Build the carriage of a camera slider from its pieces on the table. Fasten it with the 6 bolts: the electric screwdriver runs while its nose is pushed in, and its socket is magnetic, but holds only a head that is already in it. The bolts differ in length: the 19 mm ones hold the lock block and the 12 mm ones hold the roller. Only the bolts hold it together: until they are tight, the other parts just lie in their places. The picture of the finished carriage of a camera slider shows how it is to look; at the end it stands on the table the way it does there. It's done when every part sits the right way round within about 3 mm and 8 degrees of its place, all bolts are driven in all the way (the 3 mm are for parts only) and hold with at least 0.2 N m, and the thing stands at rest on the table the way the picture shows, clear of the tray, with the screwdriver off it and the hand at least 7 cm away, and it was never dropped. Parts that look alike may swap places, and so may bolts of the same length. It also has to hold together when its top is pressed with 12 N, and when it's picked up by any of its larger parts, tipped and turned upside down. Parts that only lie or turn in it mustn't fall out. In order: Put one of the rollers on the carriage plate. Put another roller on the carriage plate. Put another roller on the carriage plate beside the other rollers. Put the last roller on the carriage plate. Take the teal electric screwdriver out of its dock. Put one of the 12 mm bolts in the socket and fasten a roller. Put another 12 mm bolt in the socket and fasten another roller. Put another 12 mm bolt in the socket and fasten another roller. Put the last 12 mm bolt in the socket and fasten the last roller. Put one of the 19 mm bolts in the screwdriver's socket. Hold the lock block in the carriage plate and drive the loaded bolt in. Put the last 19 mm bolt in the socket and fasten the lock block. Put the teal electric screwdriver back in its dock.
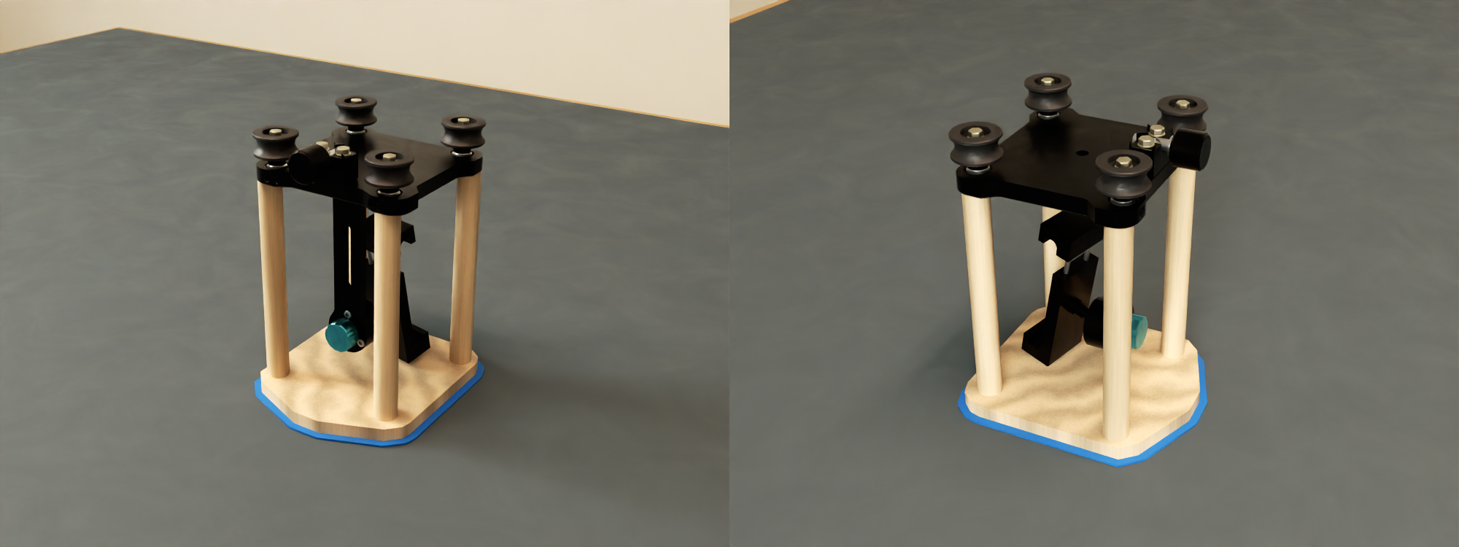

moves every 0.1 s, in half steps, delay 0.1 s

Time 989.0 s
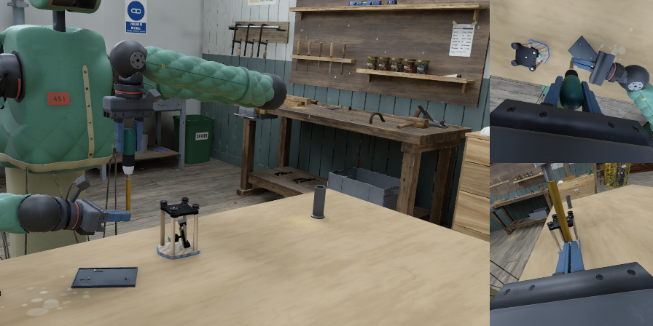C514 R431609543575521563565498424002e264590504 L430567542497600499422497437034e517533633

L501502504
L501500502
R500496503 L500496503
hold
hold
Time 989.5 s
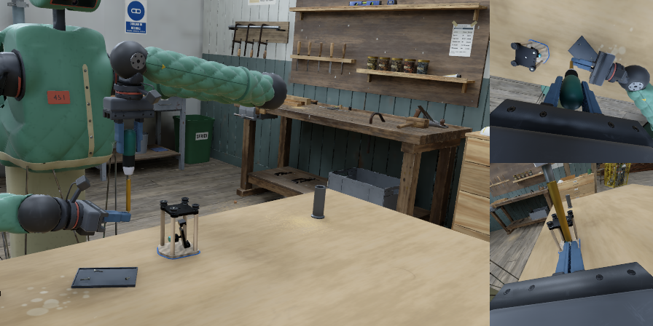C514 R431609543575521563565498424002e264590504 L430568542497600499422497437034e517533633

hold
hold
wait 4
L500496500
L500498497
L504498499
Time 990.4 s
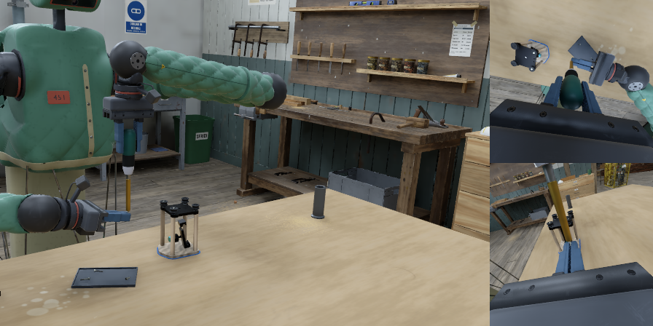C514 R431609543575521563565498424002e264590504 L430568542497600499422497437034e517533633

L507498502
L503496508
L500496510498504497500
L495496506499520498500
L492496503502538499500
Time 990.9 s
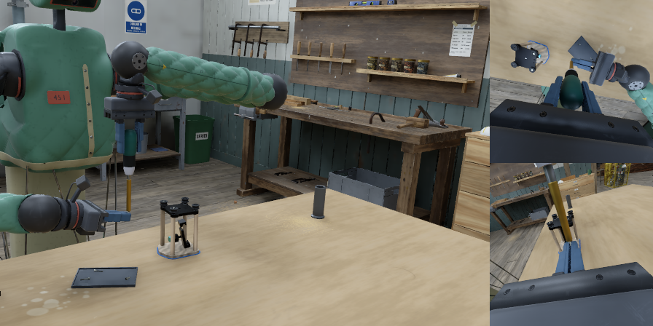C514 R431609543575521563565498424002e264590504 L431568543497600498420496440034e517533633

L493496498502548499500
L499494496501552502500
L504496499501556502500
L507496502498556501500
L505496506498556501500
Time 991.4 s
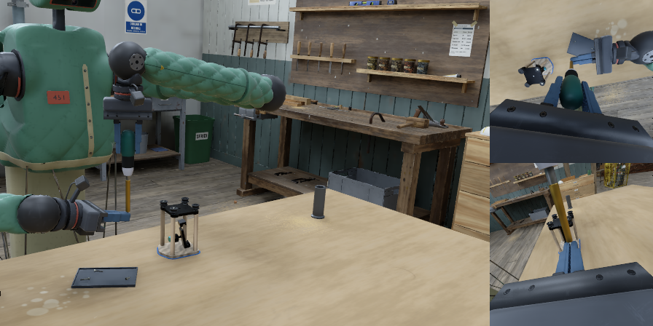C514 R431609542575521563565498424001e264590504 L430568542497600501403497478034e516534632

L502496509499554498500e500500500
L498496507499548498500
L495496504500538497500
L496498501502506499500
L499496498500474500500
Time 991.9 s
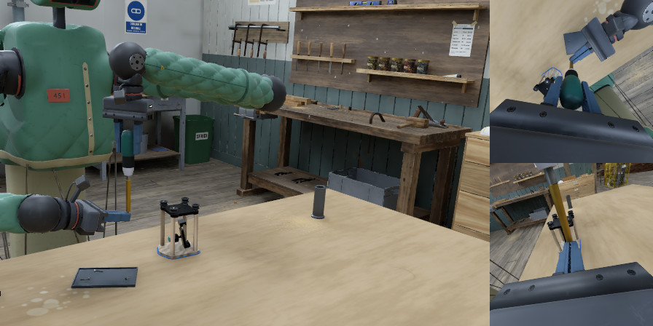C514 R431609543575521563565498424002e264590505 L430568543498600501403497525034e516535632

L501496502500452500500
L502496503498442501500
L502494506498440501500e501500502
L499494506500440500500
L498494504499440498500
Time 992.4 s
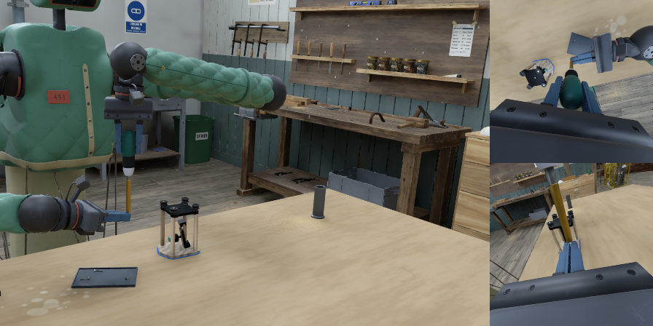C514 R431609543575521563565498424002e264590504 L430568542497600500403497477034e516534632

L500492503500442500500
L501496504500442500500
L501496504500440500500
L500496503500446500500
L500496503500454500500
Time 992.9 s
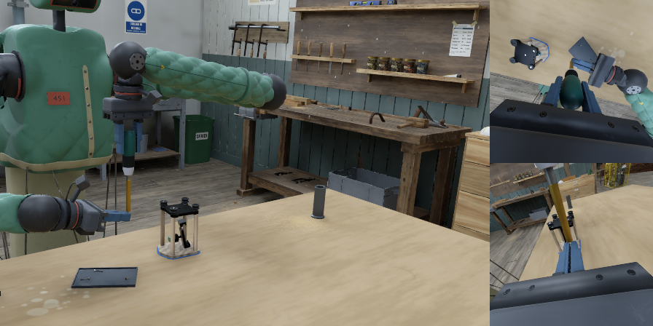C514 R431609543575521563565498424001e264591504 L430568542498600499429497429034e516534632

L498496504500474500500
L498496504498492501500
hold
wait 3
L500496503
hold
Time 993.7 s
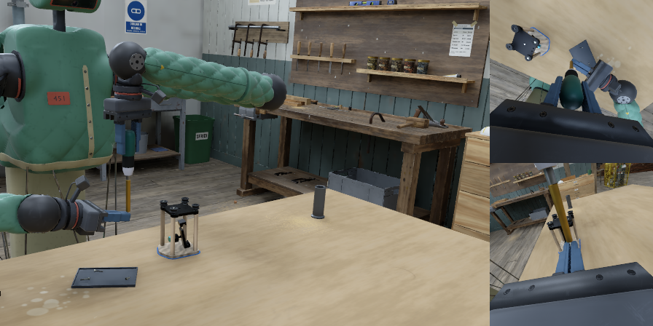C514 R431609543575521563565498424002e264590504 L430568542498600498442497419034e516534632

L500494503
L500492503
hold
L500494503
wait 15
R502500503498500501514
R502500503498500501510
R500498503
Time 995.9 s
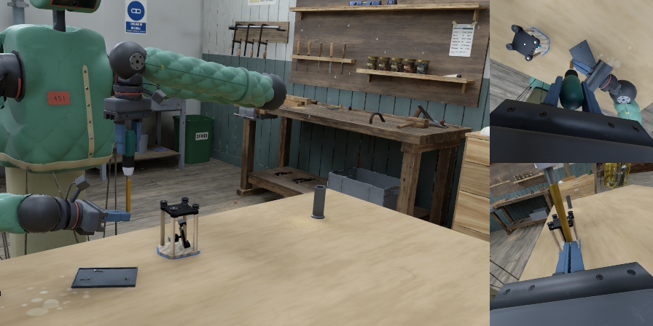C514 R431609543575521563565498424002e264590504 L430568542498600498442497419034e516534632

R500496503500500500500
hold
R498496501
R494496499
R489494495
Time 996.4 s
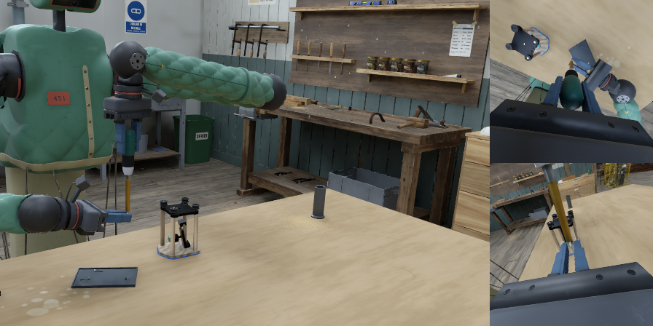C514 R431609543575521563565498424012e264590504 L430568542498600498442497419034e517534633

R486494491
R486496488503502508500 L501494504
R486498488509504516503 L502492503
R493502490514508529500 L502490503
R500510493522512543500 L501488504e498494497
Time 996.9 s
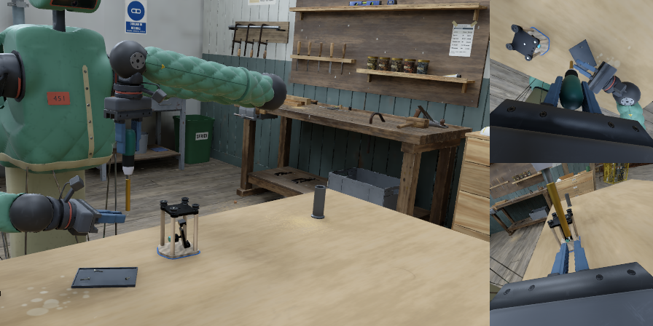C514 R428609540575523563564502423012e260587504 L430568542498600498442497419034e517533633

R504514495527518554495 L510486510
R506520498532522564500 L521488519500504500500
R508524497531528566500 L540492535500508500500
R508518494530532568500 L559488546500510500500
R506518495529536566500 L570492558500514500500
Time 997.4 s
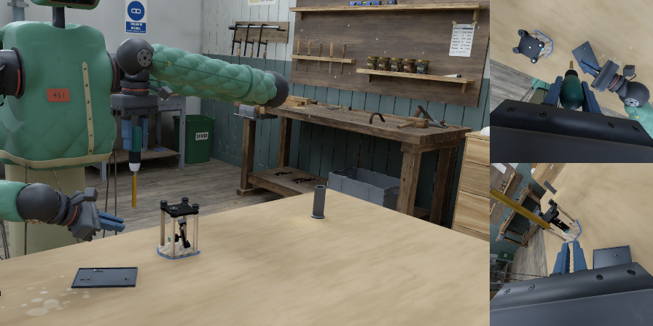C514 R429614537568544558534552421008e267569496 L435566545498600498439497420034e519532638

R509520496527538564500 L576496566500516500500
R509520496525542564500 L581496570500516500500
R508520497522546563500 L583494573500516500500e529504600
R509520498519550560500 L579496571502516499500
R509520498517552557500 L573498565502516499500
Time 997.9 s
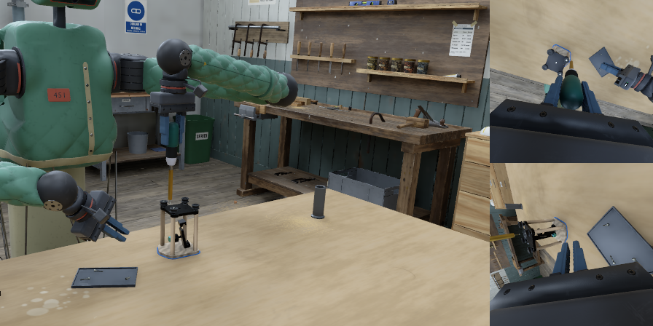C514 R431620535554568549467571438008e280552489 L456565562497600498429497430034e529533664

R508522497516554555500 L557502550500512500500
R508518494513556555500 L541502532500508500500
R508518494511560552500e578462488 L522506516
R506520495507562550500 L505506506e501508504
R505520496504564549500e579468496 L500504503500500500500
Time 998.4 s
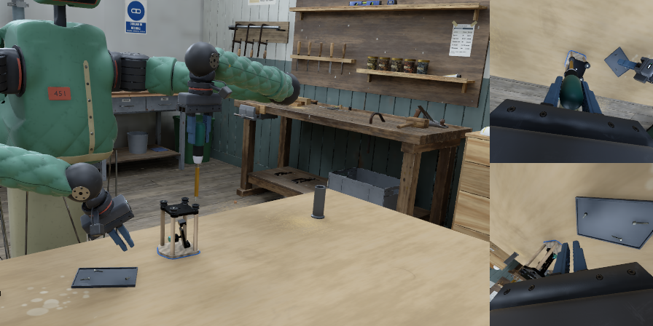C514 R433626534538584538417549473008e296540485 L470566574497600499422497437034e532535681

R508516497502564546500 L497496502
R503524498501562542500e576486502 L495504504
R506518495497558537500 Le500502493
R505518496496546528500
R504516499496534518500
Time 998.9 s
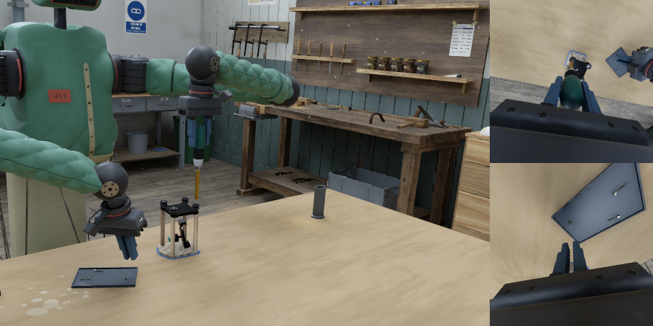C514 R435632533518596523405511530008e314532485 L470568574497600499422497437034e532536682

R498518501497518510500
R498514501498506504500
R497508500
R498504501
hold
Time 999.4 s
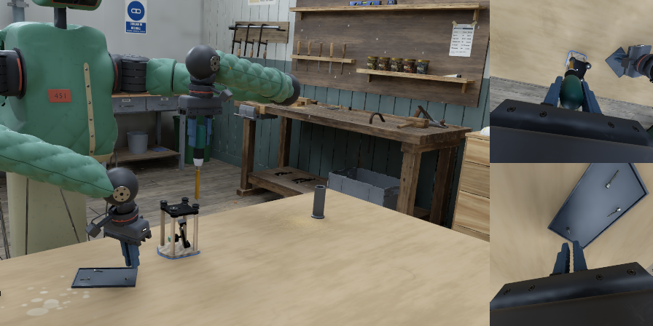C514 R436637532510598517413500549008e320532485 L470568574497600499422497437034e532535682

hold
hold
hold
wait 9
L497496500
L496498498
